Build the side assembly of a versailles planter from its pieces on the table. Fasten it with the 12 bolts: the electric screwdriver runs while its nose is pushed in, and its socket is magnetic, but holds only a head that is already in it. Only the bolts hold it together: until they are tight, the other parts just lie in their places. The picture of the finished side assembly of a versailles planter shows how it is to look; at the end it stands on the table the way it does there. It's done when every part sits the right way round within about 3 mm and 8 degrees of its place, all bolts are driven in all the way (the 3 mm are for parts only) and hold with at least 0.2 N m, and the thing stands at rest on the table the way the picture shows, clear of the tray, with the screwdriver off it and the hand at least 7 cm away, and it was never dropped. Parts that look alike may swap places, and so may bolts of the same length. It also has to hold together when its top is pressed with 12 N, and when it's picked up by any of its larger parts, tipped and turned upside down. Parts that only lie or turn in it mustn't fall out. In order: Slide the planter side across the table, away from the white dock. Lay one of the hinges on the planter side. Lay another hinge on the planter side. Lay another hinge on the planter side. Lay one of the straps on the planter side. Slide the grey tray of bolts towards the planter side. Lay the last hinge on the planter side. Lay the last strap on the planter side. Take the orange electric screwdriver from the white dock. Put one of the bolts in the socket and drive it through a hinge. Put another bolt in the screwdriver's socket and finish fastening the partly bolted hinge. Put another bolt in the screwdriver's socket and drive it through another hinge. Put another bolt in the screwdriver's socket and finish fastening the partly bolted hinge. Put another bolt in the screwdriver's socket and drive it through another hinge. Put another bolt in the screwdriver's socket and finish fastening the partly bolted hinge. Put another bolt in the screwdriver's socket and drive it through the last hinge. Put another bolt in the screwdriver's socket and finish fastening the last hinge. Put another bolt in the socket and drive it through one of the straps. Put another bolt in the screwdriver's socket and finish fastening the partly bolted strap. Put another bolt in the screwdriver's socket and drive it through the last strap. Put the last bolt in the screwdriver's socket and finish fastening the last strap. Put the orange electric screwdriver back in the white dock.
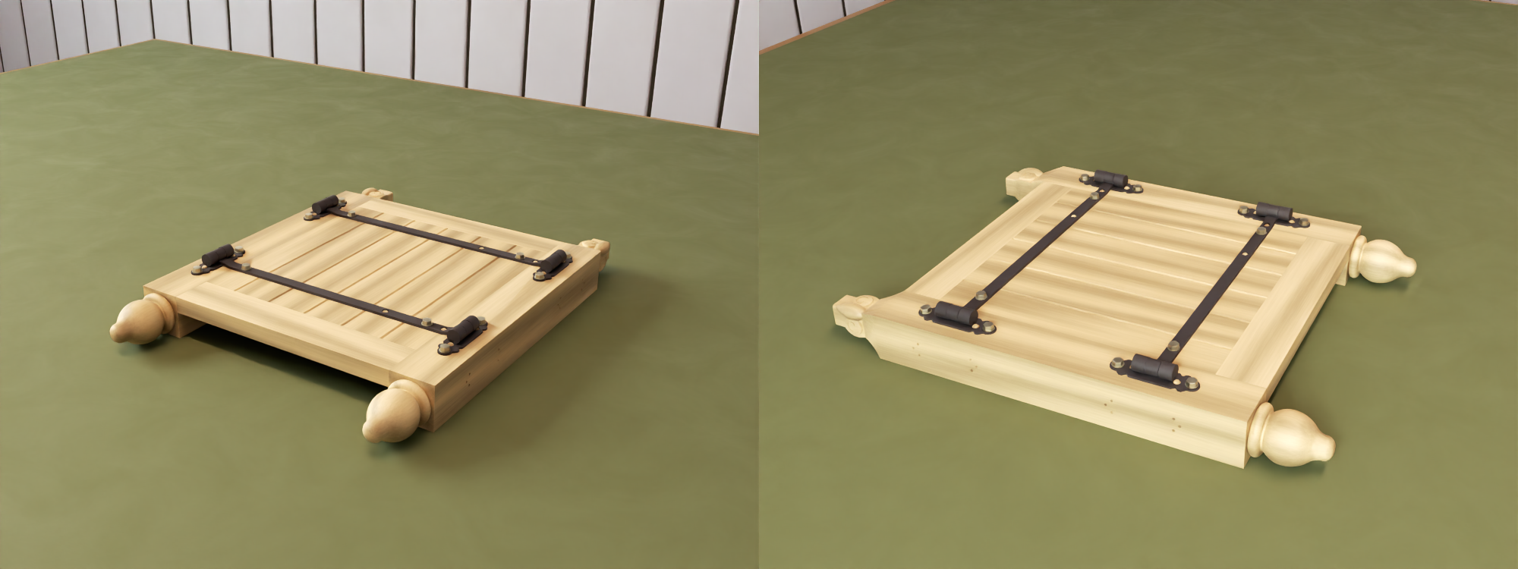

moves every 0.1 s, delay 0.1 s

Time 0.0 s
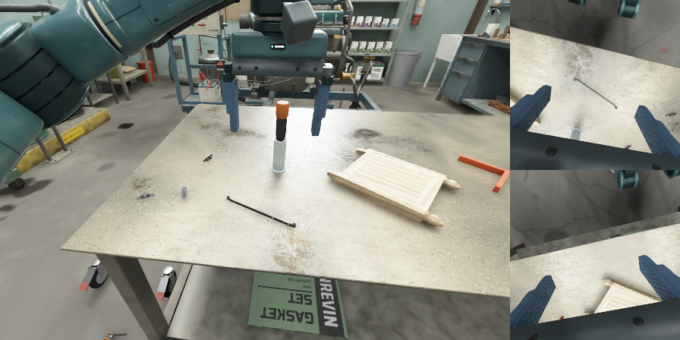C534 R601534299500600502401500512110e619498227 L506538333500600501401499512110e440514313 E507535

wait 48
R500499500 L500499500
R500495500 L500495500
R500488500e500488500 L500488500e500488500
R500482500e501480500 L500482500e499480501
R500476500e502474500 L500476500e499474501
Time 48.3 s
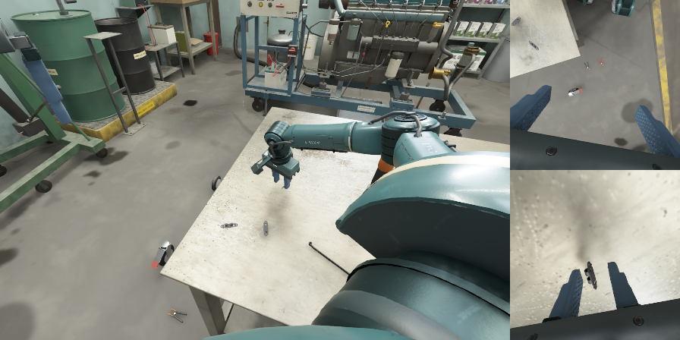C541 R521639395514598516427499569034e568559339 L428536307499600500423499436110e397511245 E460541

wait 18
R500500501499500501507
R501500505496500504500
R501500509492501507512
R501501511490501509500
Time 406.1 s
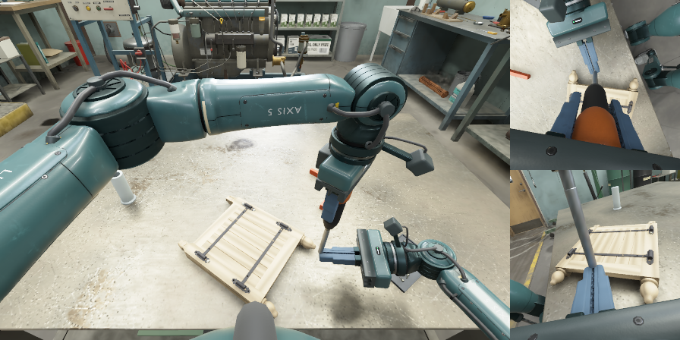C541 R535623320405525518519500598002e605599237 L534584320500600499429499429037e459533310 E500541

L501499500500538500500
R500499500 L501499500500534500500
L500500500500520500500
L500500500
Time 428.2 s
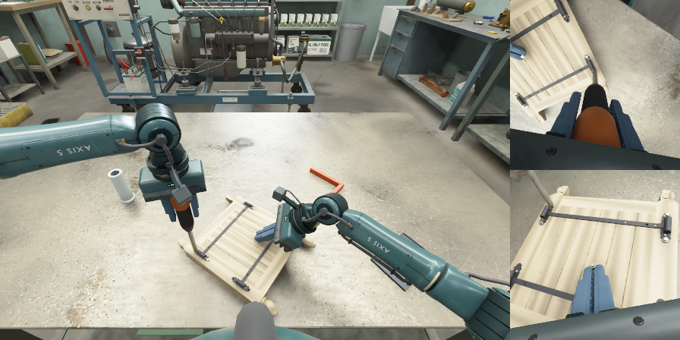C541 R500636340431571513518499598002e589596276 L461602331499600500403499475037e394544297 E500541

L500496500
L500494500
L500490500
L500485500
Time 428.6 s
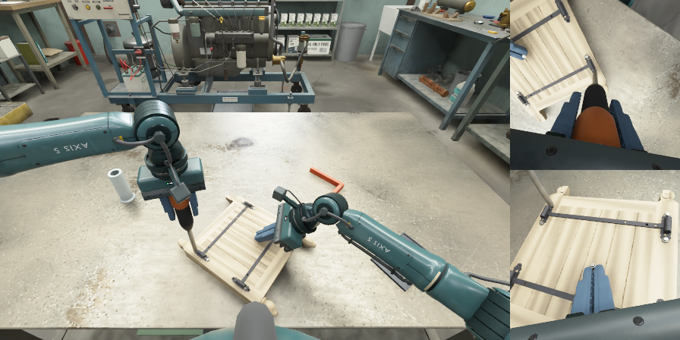C541 R500636340431571513518500598002e589596276 L460600331499600500403499475037e393543297 E500541

R502502499 L502484500
R507497496 L507483499
R514491492500500500500 L514481498
R521483488500500502500 L523474496
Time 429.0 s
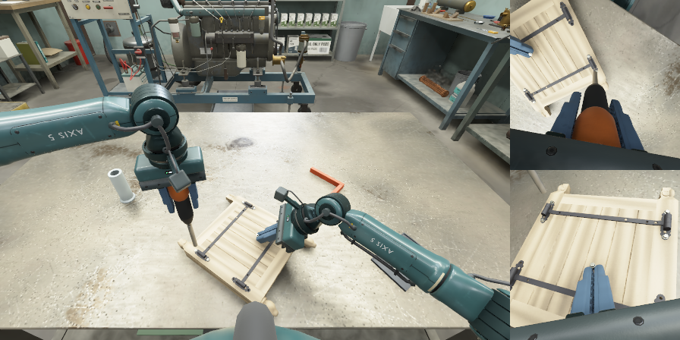C541 R502635338431571513518500598002e590596275 L463593331499600500403499475037e394540297 E500541

R526482484500500503500 L530470496
R532484480501500505500 L537470495
R536488478501499506500e533491467 L542476494
R539490477501499507500 L546485493
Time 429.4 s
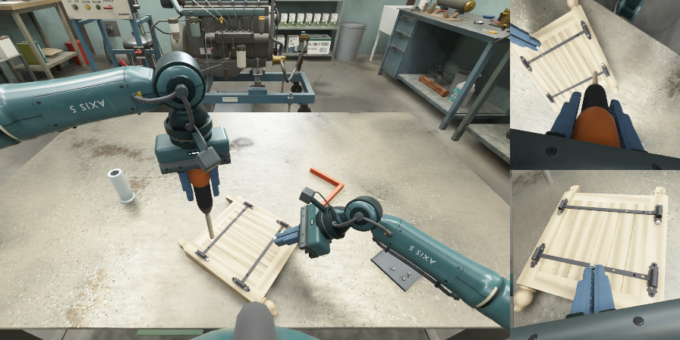C541 R514628331428567514519499598002e602592268 L476582329499600500403499475037e403535303 E500541

R538492478501500508500 L548495492e540492515
R536493479501500508500 L549500492
R531494481501499506500 L550501492
R523496486501499504500 L550501493
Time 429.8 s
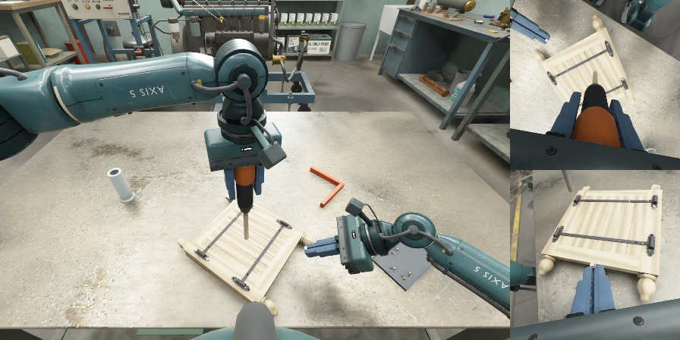C541 R530623322421559515518499598002e615585252 L497579325499600500403499475037e421531310 E500541

R514498492500500503500 L549501493
R506500496 L549502493
L549502493
R500500500 L547501493
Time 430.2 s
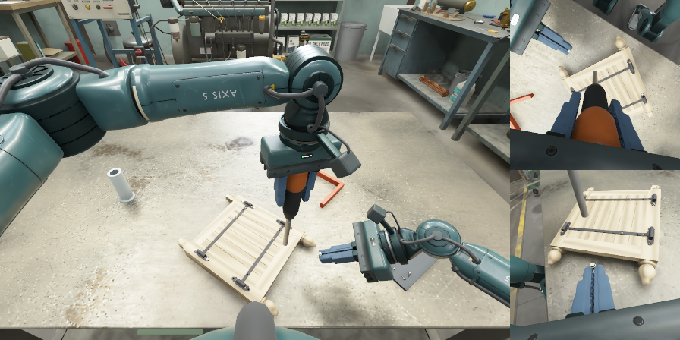C541 R535623318419556515518500598002e620581246 L518580322499600499403499475037e441531312 E500541

L541500494
L529500496
L517500498
L507500500
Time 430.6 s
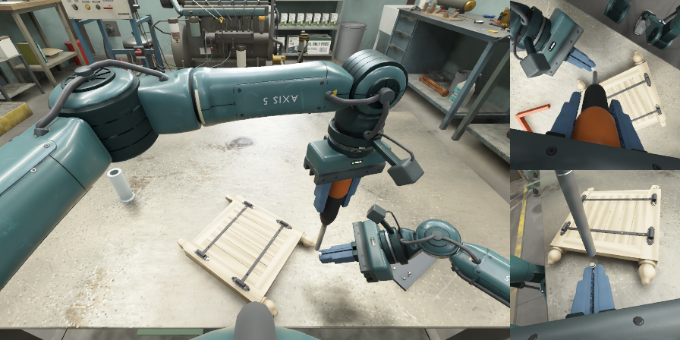C541 R535623318419556515518500598002e619581246 L533581320499600500403499475037e458531310 E500541

L502499500
L500499500
hold
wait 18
R500500501 L500500499500504500500
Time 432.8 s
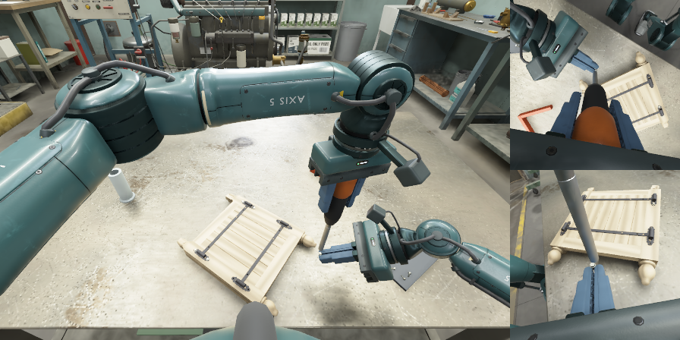C541 R535623318419556515518500598002e620581246 L534581320499600500403499475037e460531310 E500541

R500499501 L500502498500507500500
R500498501 L500503498500509500500
R501497501 L500502499500509500500
L500501499500506500500
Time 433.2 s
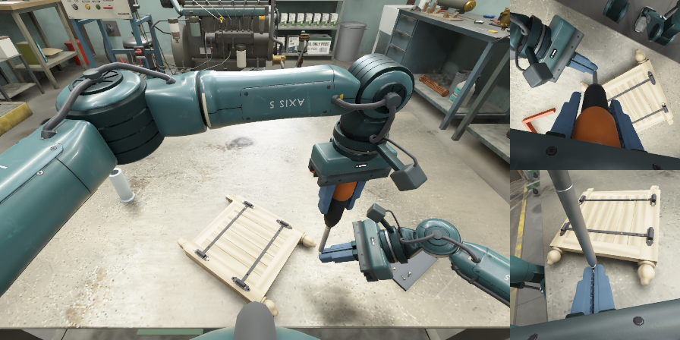C541 R535622319419556515518500598002e620581246 L534581319499600500402499481037e460531310 E500541

hold
L500499500
hold
hold
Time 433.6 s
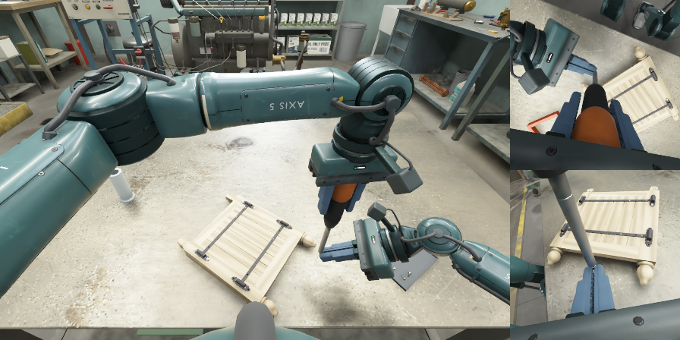C541 R535622319419556515518500598002e620581247 L534582319499600500401499488037e460532310 E500541

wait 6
R499498500
R499496500
hold
L500500500500494500500
L500500500500480500500
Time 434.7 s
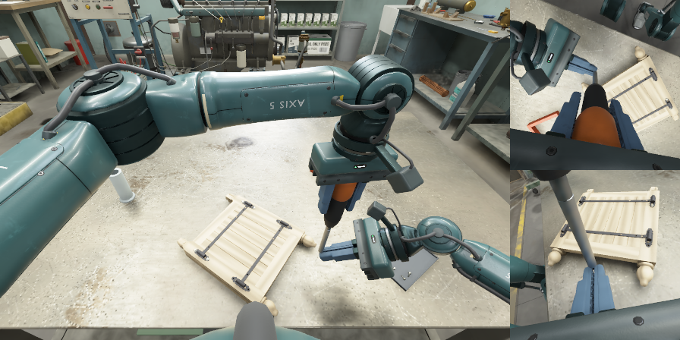C541 R535621319419557515518500598002e620581247 L534582319499600500401499488037e460532310 E500541

L499500500500467500500
L499500499500462499500
L499500499501462499500
L500500499500462500500
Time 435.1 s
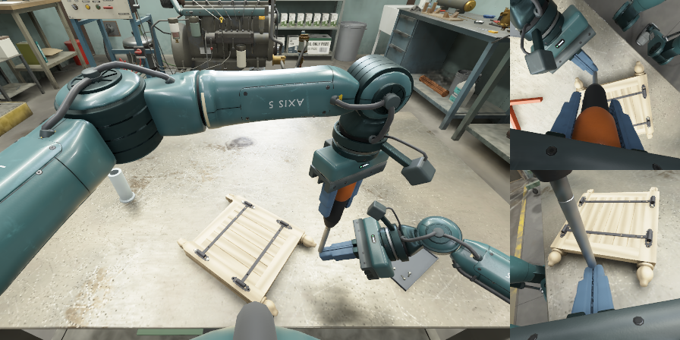C541 R535621319419557515518500598000e620581247 L534582319499600500414499450037e459531310 E500541

L500499500499461500500
L500499500500461499500
L499499499500462499500
L500499499500462500500
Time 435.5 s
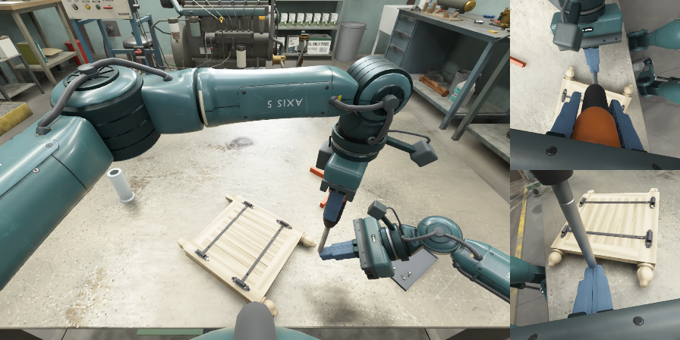C541 R535621319419556515518500598000e620581247 L533582319499600499454499411037e459530310 E500541

L500499499500461500500
L500499499500461500500
L500499499500467499500
L500499499500482500500
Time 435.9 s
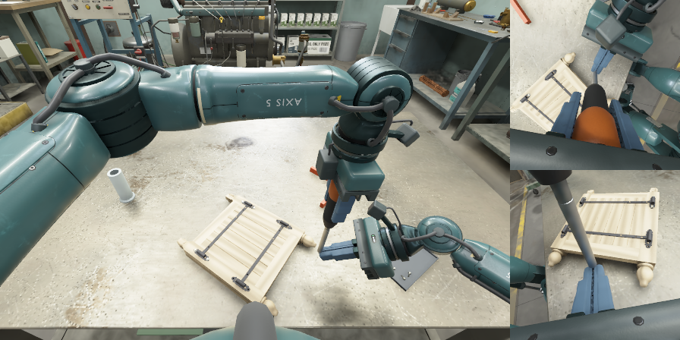C541 R535621319419556515518500598002e620581247 L533582318500600500510500400037e458529310 E500541

hold
hold
hold
hold
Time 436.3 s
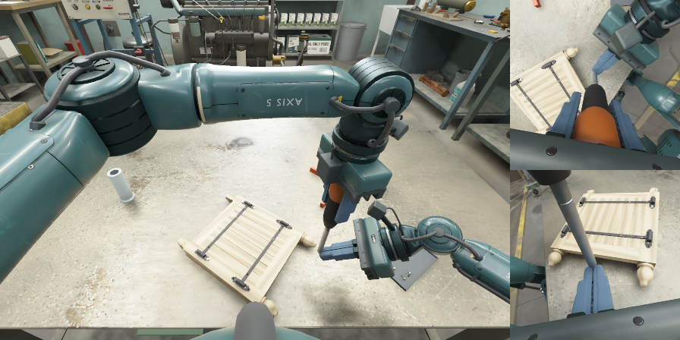C541 R535621319419556515518500598000e620581247 L533582318500600500525500403037e459528310 E500541

hold
hold
hold
hold
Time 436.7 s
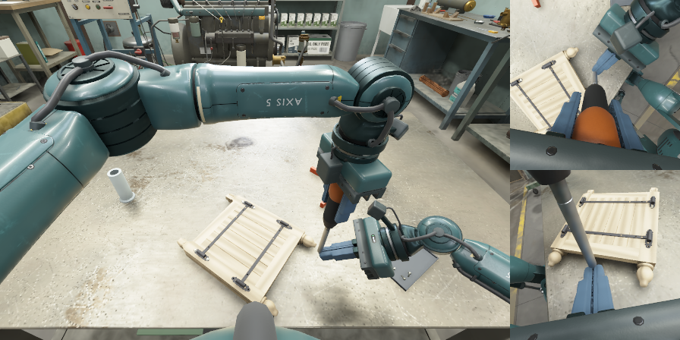C541 R535621319419556515518500598000e620581247 L533582318500600500525500403037e459528310 E500541

hold
hold
hold
R499500500500500500514
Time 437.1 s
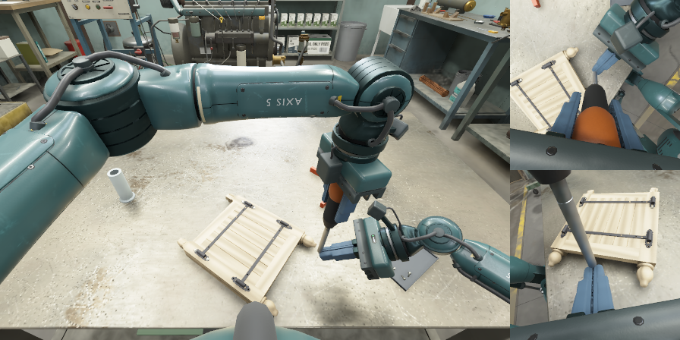C541 R535621319419556515518500598001e620581247 L533582318500600500525500403037e459528310 E500541

R499500500500500500508
hold
hold
hold
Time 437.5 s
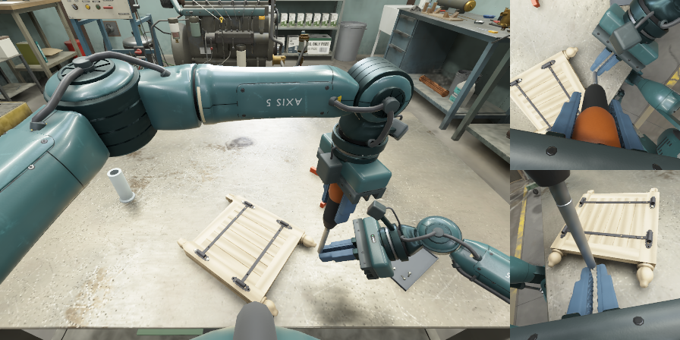C541 R535621319419556515518500598007e620581247 L533582318500600500525500403037e459528310 E500541

hold
L500498500
L500495500
L500492500
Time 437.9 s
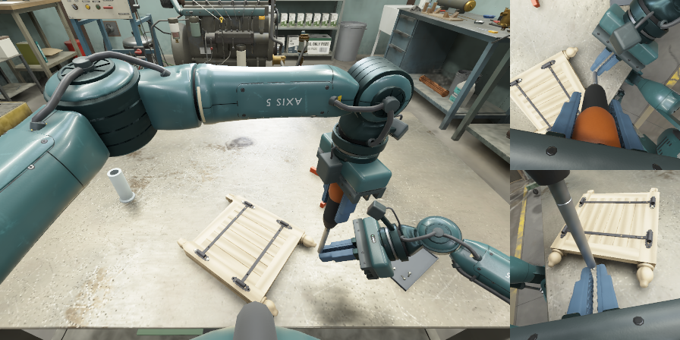C541 R535621319419556515518500598007e620581247 L533582318500600500525500403037e459528310 E500541

L500490500
L500491500
hold
hold
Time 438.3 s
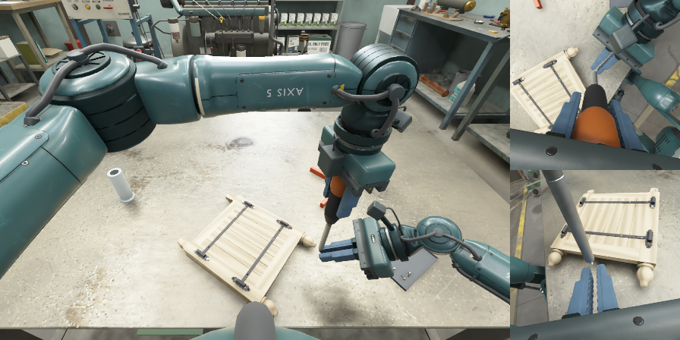C541 R535621319419556515518500598007e620581247 L533578318500600500525500403037e459527310 E500541

hold
hold
hold
hold
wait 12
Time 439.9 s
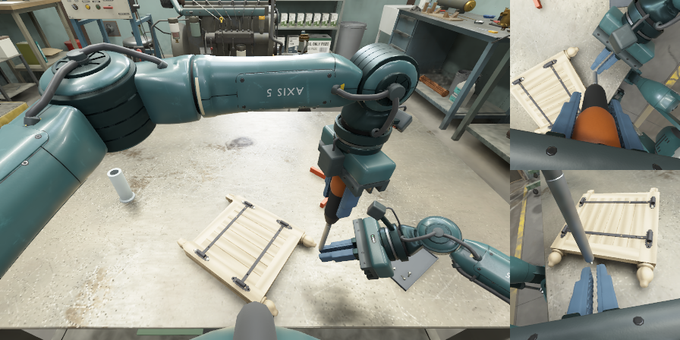C541 R535621319419556515518500598007e620581247 L533578318500600500525500403037e459527310 E500541

hold
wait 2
R504496499 L498499505
R510491498 L495499512
R518487497497502500500 L490499522
